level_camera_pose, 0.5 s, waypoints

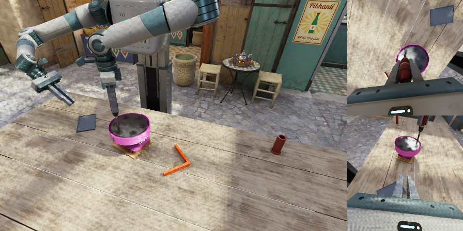R -500 517 809, 72 65 -25, -33 1 -94, 12. L -234 443 659, 0 100 1, -27 -1 96, 30. Base. Camera 698, 1 59 81, 100 -2 0
R375629452572565475467501406012 L441611415500600501473499596030 B500500500

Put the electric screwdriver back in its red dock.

R354611472518598495467501406012 L469607415500600501482499598020
